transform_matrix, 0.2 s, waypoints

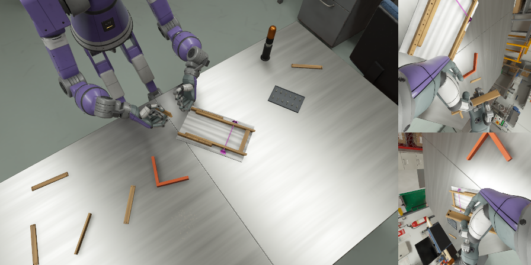R 503 0 201, 19 98 11, 52 -1 -85, 5, tips 18 33 106, 19 62 108, 6 45 63, -10 43 56. L 479 57 167, 28 -95 16, -51 0 86, 18, tips 17 -24 107, 17 -70 108, 6 -44 75, -10 -40 66. Base. Camera 1043 -176 1100, -39 23 -89, 55 83 -3
right matrix: 0.833 0.519 0.192 0.503 -0.220 -0.009 0.976 0.000 0.508 -0.855 0.106 0.201; gripper: 0.005; thumb: 0.018 0.033 0.106; index: 0.019 0.062 0.108; middle: 0.006 0.045 0.063; ring: -0.010 0.043 0.056
left matrix: 0.816 -0.506 0.280 0.479 0.323 -0.004 -0.946 0.057 0.480 0.862 0.160 0.167; gripper: 0.018; thumb: 0.017 -0.024 0.107; index: 0.017 -0.070 0.108; middle: 0.006 -0.044 0.075; ring: -0.010 -0.040 0.066
base: 0.000 0.000 0.000

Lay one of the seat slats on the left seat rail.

right matrix: 0.843 0.497 0.208 0.504 -0.235 -0.008 0.972 0.009 0.484 -0.868 0.110 0.202; gripper: 0.000; thumb: 0.019 0.042 0.102; index: 0.020 0.054 0.104
left matrix: 0.813 -0.500 0.297 0.486 0.345 0.003 -0.939 0.035 0.469 0.866 0.175 0.168
